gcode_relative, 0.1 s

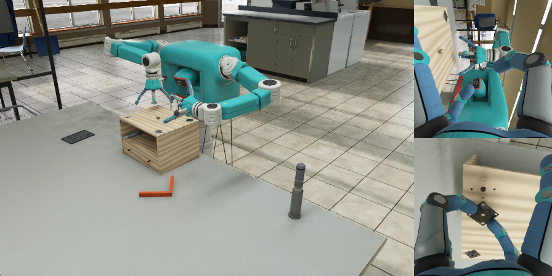R 334 8 986, 0 0 -100, 60 80 0, 23, tips 0 -19 111, 86 0 116, 0 17 111, -86 0 116. L 444 302 1095, 0 -100 0, 71 0 71, 40, tips 0 27 111, 96 0 109, 0 -27 111, -96 0 108. Base. Camera 1349 1373 1588, -64 -63 -43, -70 71 0

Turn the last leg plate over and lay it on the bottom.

T1 G91 G1 X-2.5 Y-0.3 Z-2.1 A0.0 B0.0 C0.0 S7.8
T2 G91 G1 X0.0 Y0.0 Z0.0 A0.0 B0.0 C0.0 S40.2
